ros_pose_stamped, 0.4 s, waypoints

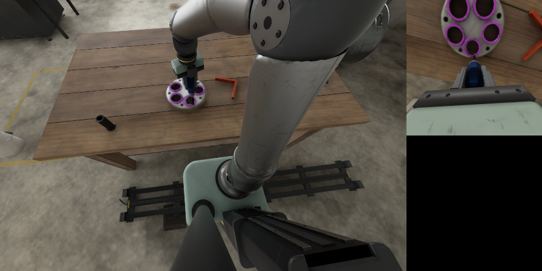R 439 139 178, 0 -1 -100, 34 -94 1, 33. Base. Camera -9 142 631, 40 -5 -91, -13 -99 0
pose: {position: {x: 0.4388, y: 0.1390, z: 0.1779}, orientation: {x: 0.985, y: 0.172, z: 0.001, w: 0.003}}
gripper: {position: 0.0333}
base: {forward: 0.0000, left: 0.0000, turn_left: 0.000}

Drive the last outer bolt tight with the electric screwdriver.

pose: {position: {x: 0.4387, y: 0.1390, z: 0.1815}, orientation: {x: 0.985, y: 0.172, z: 0.000, w: 0.003}}
gripper: {position: 0.0233}
base: {forward: 0.0000, left: 0.0002, turn_left: 0.000}
